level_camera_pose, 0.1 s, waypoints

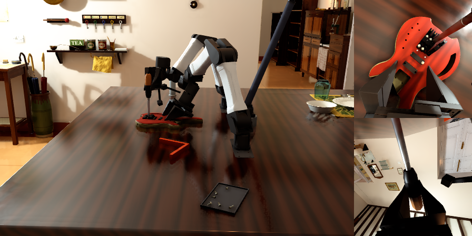R -132 341 1618, -29 -5 -95, 96 -1 -29, 27. L -49 462 1594, -51 85 -13, -26 0 97, 72. Camera 1262, 0 28 96, 100 -1 0
R467585655471495405596499471027 L488615648449585487474500597072

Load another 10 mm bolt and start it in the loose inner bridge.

R467585655471496405596499471017 L488615648450586486474500596072
